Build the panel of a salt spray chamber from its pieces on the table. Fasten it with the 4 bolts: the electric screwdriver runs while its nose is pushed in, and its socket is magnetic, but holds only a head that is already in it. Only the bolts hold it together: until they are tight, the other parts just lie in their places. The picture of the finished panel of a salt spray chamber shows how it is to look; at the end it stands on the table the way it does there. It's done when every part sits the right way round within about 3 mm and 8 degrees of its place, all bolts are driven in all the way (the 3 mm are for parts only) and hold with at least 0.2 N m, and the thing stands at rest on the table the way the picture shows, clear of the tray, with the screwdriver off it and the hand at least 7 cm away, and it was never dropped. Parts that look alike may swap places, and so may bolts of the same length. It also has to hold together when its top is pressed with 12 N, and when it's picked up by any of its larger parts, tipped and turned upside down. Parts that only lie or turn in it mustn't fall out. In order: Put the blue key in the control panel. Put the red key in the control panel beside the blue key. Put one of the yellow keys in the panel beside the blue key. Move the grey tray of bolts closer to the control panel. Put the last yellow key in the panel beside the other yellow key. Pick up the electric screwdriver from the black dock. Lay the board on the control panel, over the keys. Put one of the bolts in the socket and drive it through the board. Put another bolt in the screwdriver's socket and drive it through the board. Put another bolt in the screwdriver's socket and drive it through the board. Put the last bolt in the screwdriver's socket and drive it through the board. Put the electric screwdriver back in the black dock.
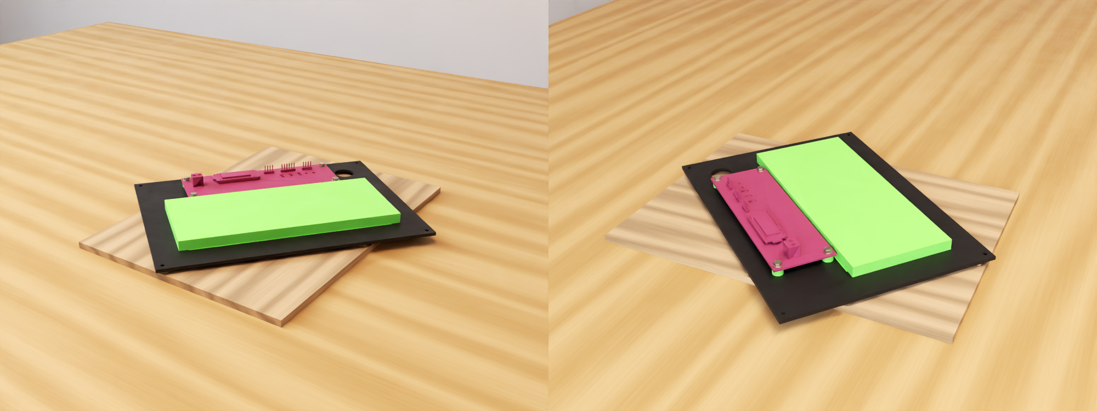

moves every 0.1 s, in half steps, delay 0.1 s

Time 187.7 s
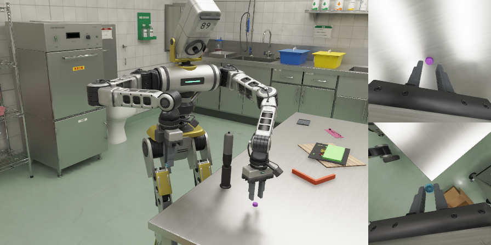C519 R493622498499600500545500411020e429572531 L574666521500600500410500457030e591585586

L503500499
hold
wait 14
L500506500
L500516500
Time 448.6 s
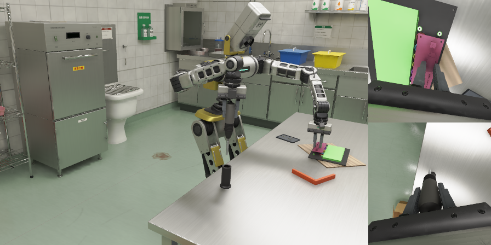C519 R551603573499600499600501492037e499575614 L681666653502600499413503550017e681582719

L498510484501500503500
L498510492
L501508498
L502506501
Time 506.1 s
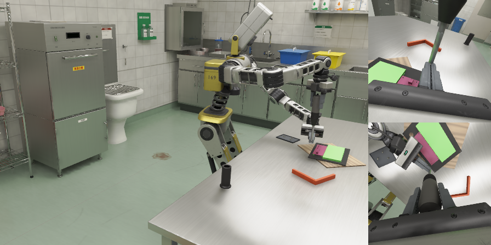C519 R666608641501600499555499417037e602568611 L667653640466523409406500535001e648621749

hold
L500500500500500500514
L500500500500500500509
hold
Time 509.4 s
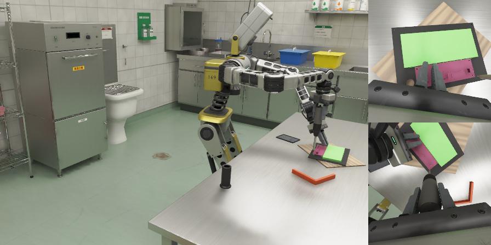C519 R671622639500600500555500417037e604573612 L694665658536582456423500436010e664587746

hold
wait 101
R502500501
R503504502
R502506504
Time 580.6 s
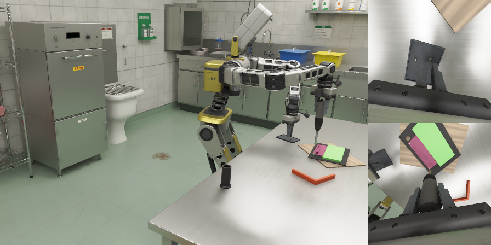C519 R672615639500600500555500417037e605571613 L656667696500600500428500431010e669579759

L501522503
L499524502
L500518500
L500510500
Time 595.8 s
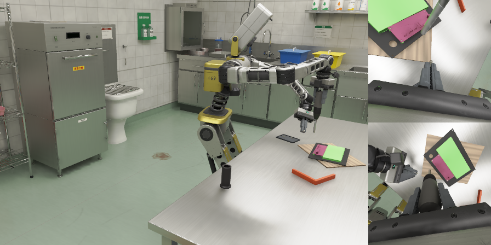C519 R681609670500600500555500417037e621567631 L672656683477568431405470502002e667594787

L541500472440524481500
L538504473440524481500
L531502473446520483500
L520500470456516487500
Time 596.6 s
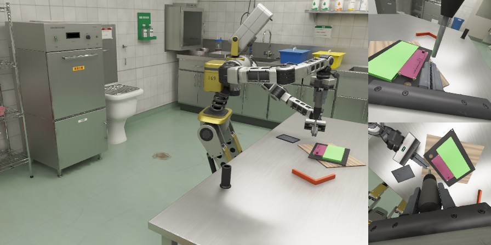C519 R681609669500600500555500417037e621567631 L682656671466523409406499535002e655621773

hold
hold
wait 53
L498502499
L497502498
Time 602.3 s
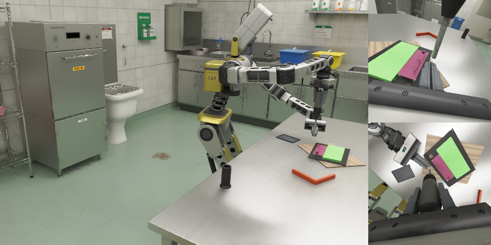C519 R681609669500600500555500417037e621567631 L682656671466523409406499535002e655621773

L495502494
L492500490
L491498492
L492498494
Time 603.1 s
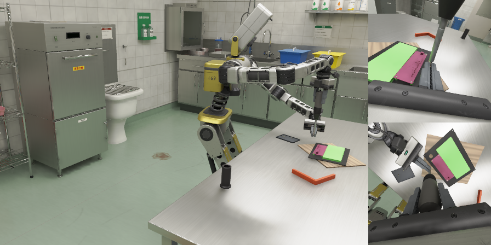C519 R681609669500600500555500417037e621567631 L680655669466523409406499535002e654621772

R500498500500476500500 L500494500
R500498500500442500500
R498500499498422499500
R498500499498416499500 L500496500
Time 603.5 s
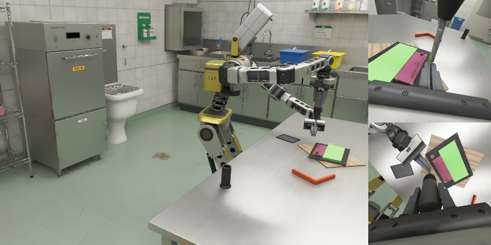C519 R680609670499600500576501435037e621567631 L680655669466523409406500535002e654621773

R498500499500416500500
R500500500498416499500
R500500500498416499500
R500500500498418499500 L499498502
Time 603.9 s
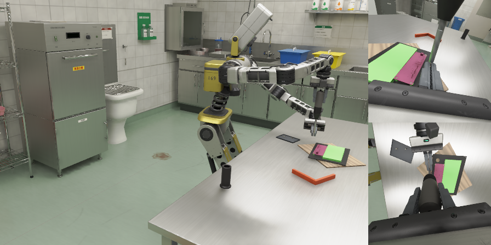C519 R680609669500600500599500485037e621568631 L680654669466523409406500535002e655621773

R500500500498422499500
R500498500498430499500
R500498500498462499500
R500498500498500499500
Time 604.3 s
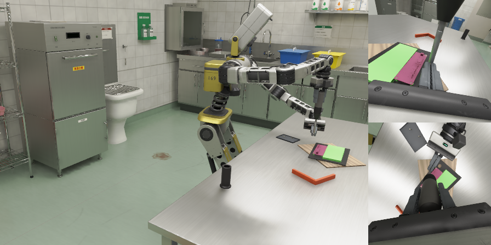C519 R680609669499600500591501542037e621568631 L680654669466523409406500535001e655621773

R500498500498514499500
hold
L500498500
hold
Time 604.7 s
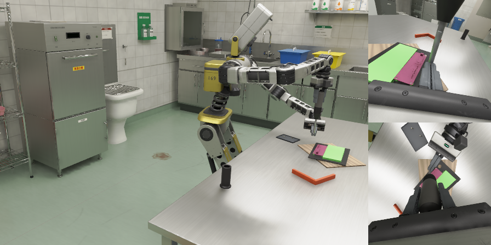C519 R680609670499600500592501540037e621568631 L680654669466523409406500535001e655621773

hold
hold
hold
hold
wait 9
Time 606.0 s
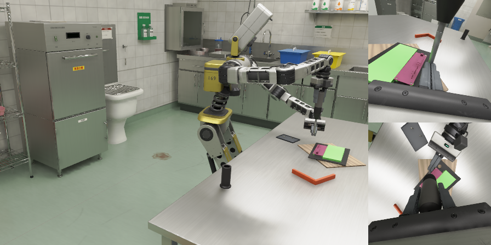C519 R680609670499600500592501540037e621568631 L680654669466523409406500535001e655621773

hold
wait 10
R501498498
hold
hold
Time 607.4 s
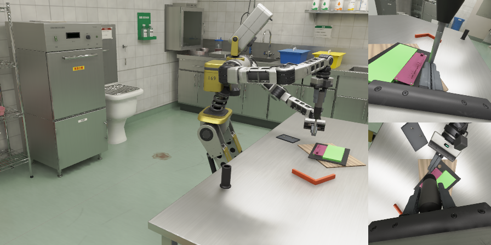C519 R680609669499600500592501540037e621568631 L680654669466523409406500535001e655621773

R500498500
hold
hold
hold
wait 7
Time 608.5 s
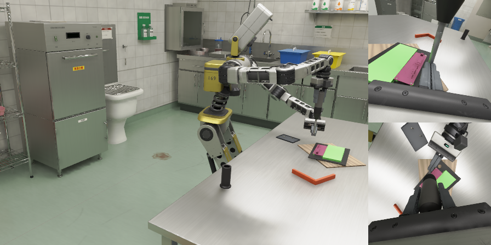C519 R680609669499600500592501540037e621568631 L680654669466523409406500535001e655621773

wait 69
L500500500500500500514
L500500500500500500509
hold
L499500502
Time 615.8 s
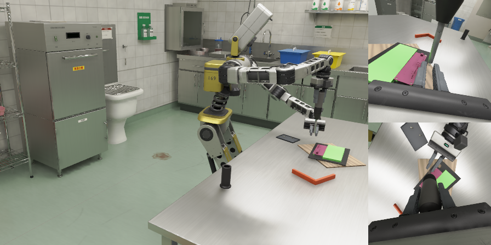C519 R680609669500600499592501540037e621568631 L680654669466523409406500535010e655621773

hold
L499502502
L499504502
L501502506
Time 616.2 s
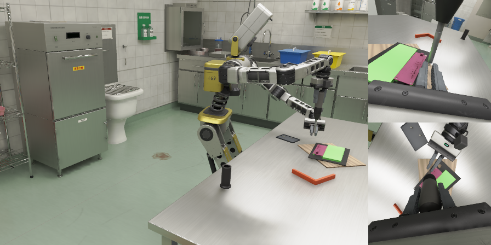C519 R680609669500600499592501540037e621568631 L680654669466523409406500535010e654621773

L507498512
L511496522503500499500
R502498501 L522502527509496497500
R508506498 L543522519527488492500
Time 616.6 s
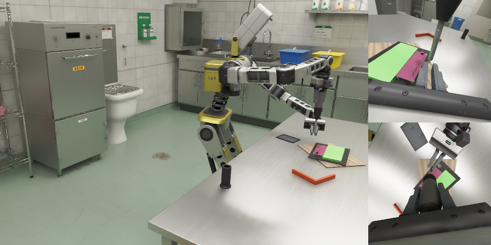C519 R680609669500600499592500540037e621568631 L682654672466524409406499535010e655621775

R521518497 L558540508544482489500
R538534494 L563548500551480486500
R545542494 L554548498545482487500
R531542497 L534536499527488492500
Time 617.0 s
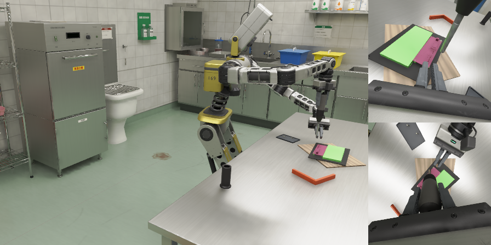C519 R686615669500600499592501540037e624571636 L694663674481554418402499522010e661611772

R513532499 L513526502
R503520499 L502520501504498498500
R500510500 L498518499
L498512499500500500500
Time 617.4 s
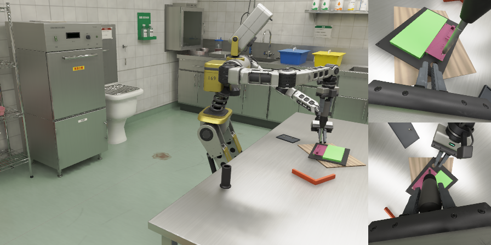C519 R689622668500600499592501540037e625573637 L697668674485561422402499518010e661611770

L497510501
R500498500
hold
hold
hold
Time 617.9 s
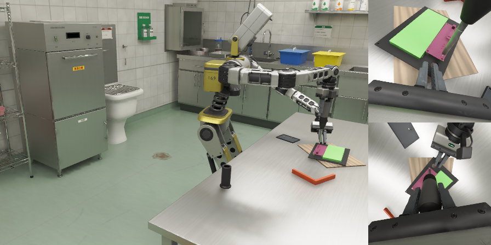C519 R689622668500600499592500540037e625573637 L697669674486561422402499518010e661612769

hold
hold
hold
hold
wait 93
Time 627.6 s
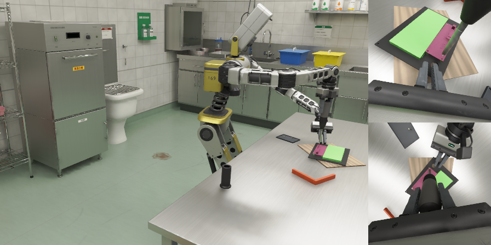C519 R689622668500600499592500540037e625573637 L697669674486561422402499518010e661612769

hold
hold
hold
hold
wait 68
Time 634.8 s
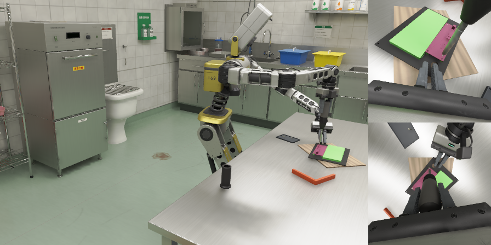C519 R689622668500600499592500540037e625573637 L697669674486561422402499518010e661612769

hold
hold
hold
hold
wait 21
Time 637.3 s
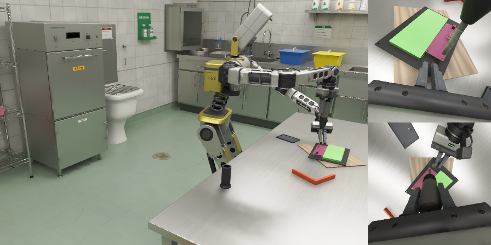C519 R689622668500600499592500540037e625573637 L697669674486561422402499518010e661612769

hold
hold
hold
hold
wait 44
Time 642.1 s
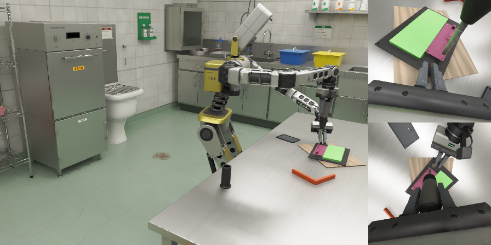C519 R689622668500600499592500540037e625573637 L697669674486561422402499518010e661612769

hold
hold
hold
hold
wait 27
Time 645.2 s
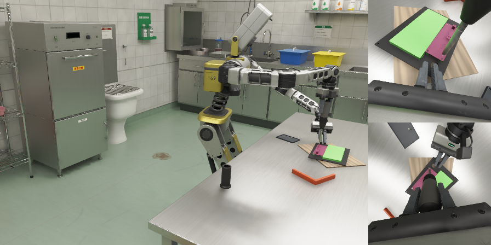C519 R689622668500600499592500540037e625573637 L697669674486561422402499518010e661612769

hold
hold
hold
hold
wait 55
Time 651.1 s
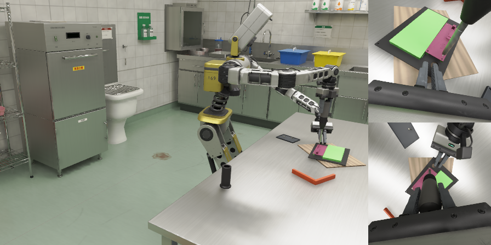C519 R689622668500600499592500540037e625573637 L697669674486561422402499518010e661612769

hold
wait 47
R501498498
R499498494 L497510498 B500500502
R496498492500502500500 L495510494503502499500 B500500506
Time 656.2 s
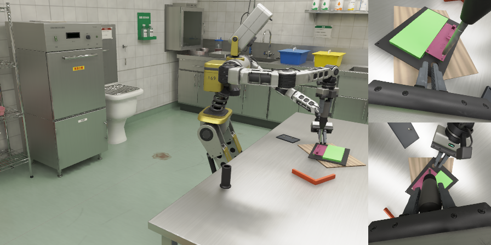C519 R689622668500600499592500540037e625573637 L697669674486561422402499518010e661612769

R494498491 L493510493503504499500 B501500511
R494498491500504500500 L490510493 B501500515
R492498487 L490510490502504501500 B501500518
R488498482500504500500 L488510485502504501500 B502500519
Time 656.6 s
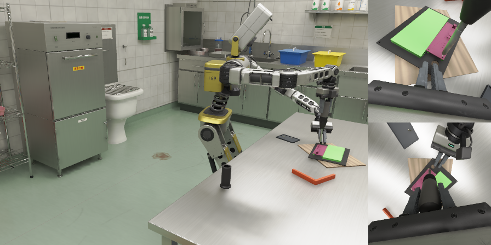C519 R690622670500600499591500541037e627574637 L698669675487561422401500516010e660612770

R487498479500506500500 L486510481503506499500 B502500518
R488498475502506501500 L485508475503506499500 B501500515
R487496477502506501500 L489508478503506499500 B500500512
R487496479 L489508480503506499500 B500500507
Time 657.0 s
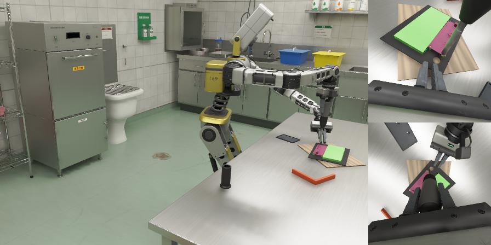C519 R691622672500600500590500543037e630574635 L698669678488561421401499515010e657612770

R491498482500504500500 L491508482
R492498483500504500500 L489508480500504500500
R496498485 L487506477500504500500
R498498492500502500500 L487508479500504500500
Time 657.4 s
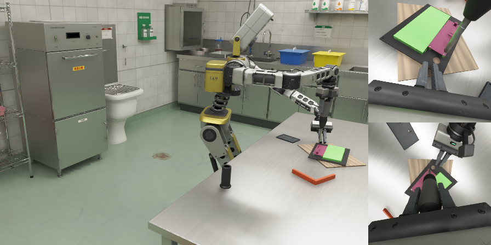C519 R689622669500600500591500541037e628574631 L698669676486561422401499517010e657611766

R499498497
hold
hold
hold
hold
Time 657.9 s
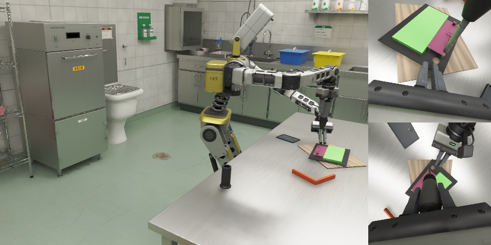C519 R689622668500600500592500540037e628574631 L698669675486561422402499518010e656611765

hold
L500500500500500500500
hold
hold
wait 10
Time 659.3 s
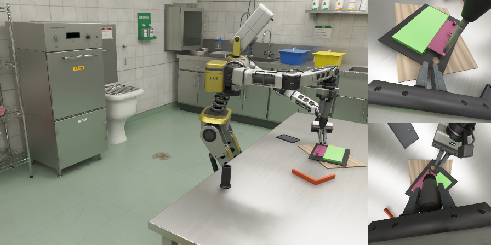C519 R689622668500600500592500540037e628574631 L698669675485561422402499518010e656611765

hold
hold
hold
hold
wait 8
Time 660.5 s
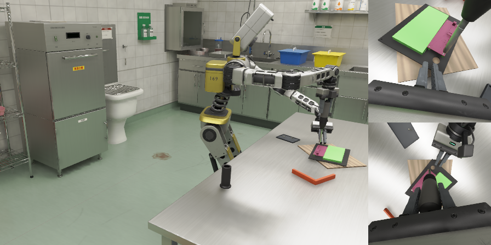C519 R689622668500600500592500540037e628574631 L698669675485561422402499518010e656611765

hold
hold
hold
hold
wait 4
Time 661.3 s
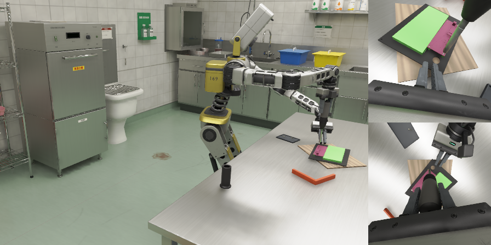C519 R689622668500600500592500540037e628574631 L698669675485561422402499518010e656611765

hold
hold
hold
hold
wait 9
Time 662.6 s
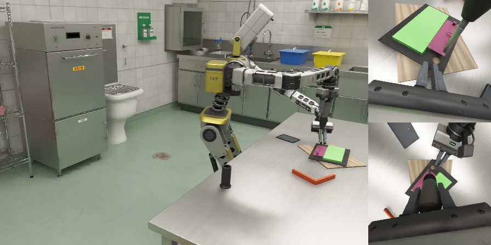C519 R689622668500600500592500540037e628574631 L698669675485561422402499518010e656611765

hold
hold
hold
hold
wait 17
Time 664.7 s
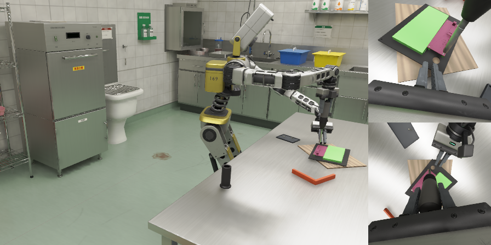C519 R689622668500600500592500540037e628574631 L698669675485561422402499518010e656611765

hold
hold
hold
hold
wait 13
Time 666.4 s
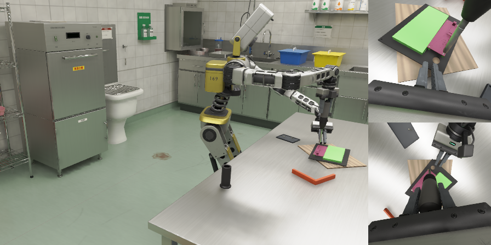C519 R689622668500600500592500540037e628574631 L698669675485561422402499518010e656611765

hold
hold
hold
hold
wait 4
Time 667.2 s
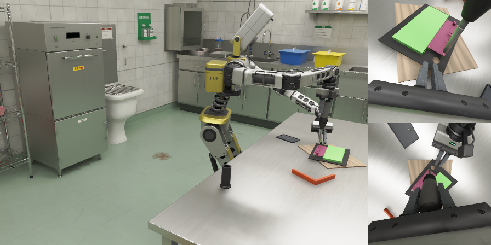C519 R689622668500600500592500540037e628574631 L698669675485561422402499518010e656611765

hold
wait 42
L500494500
L500488500
R498496496 L501482496
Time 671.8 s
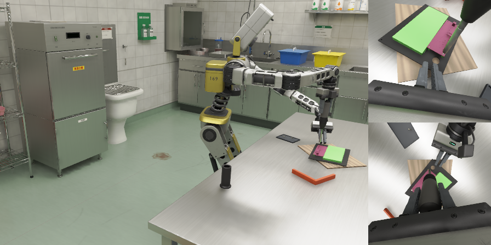C519 R689622668500600500592500540037e628574631 L698668675485561422402499518010e657611766

R498496492 L498484489
R498498489 L496488485
R497498491 L495496487
R496498495 L496500492
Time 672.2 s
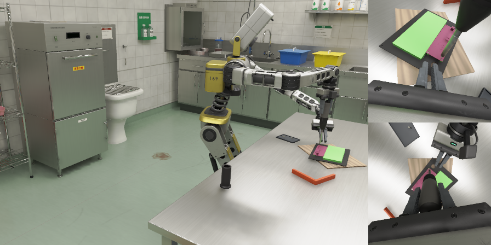C519 R689622666500600500592500540037e627574630 L697665673486561422402499518010e657610766

hold
hold
hold
hold
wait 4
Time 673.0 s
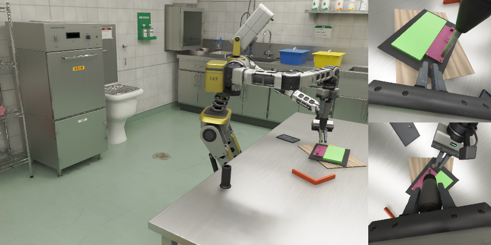C519 R688622666500600500592500540037e627574629 L697666672485561422402499518010e657610765

hold
hold
hold
hold
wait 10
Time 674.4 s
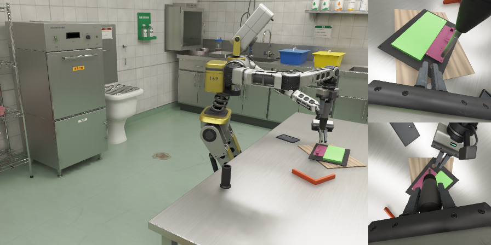C519 R688622666500600500592500540037e627574629 L697666672485561422402499518010e657610765

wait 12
L500502500
L500506500
L500510500
L502512501
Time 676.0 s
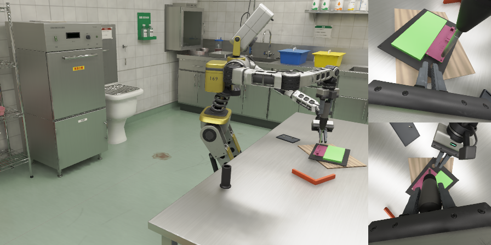C519 R688622666500600500592500540037e627574629 L697666672485561422402499518010e657610764

L502514501
L500514500
L498510499
L499510502
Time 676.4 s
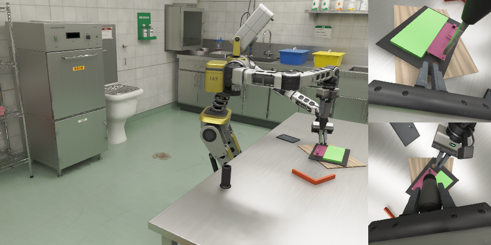C519 R688622666500600500592500540037e627574629 L697669672485561422402499518010e656611762

hold
hold
hold
hold
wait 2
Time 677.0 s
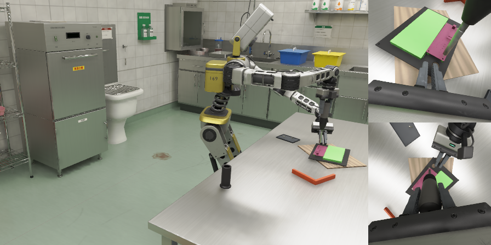C519 R688622666500600500592500540037e627574629 L697669672485560422402500518010e656611762

hold
hold
hold
hold
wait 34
